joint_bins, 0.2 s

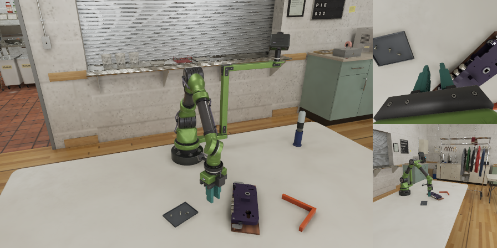R joints 7 29 4 105 -15 55 -40, 411 -22 61, -2 3 -100, -38 93 3, 26. Camera 1160 -344 725, -88 26 -40, 29 96 -2

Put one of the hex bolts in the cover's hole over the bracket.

137 128 116 130 135 127 148 70
